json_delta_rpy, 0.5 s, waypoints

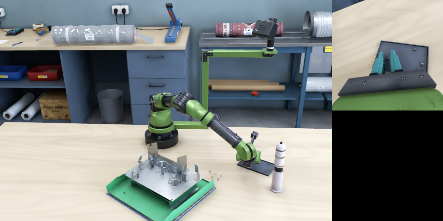R 192 419 29, -75 15 -64, 20 98 0, 19. Camera 1553 246 907, -90 -13 -42, -12 99 -4

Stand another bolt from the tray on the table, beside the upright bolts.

{"arm": {"position": {"x": 0.6, "y": 0.9, "z": 2.7}, "rotation": {"roll": 2.8, "pitch": 12.4, "yaw": 0.0}, "grip": 0.16}}
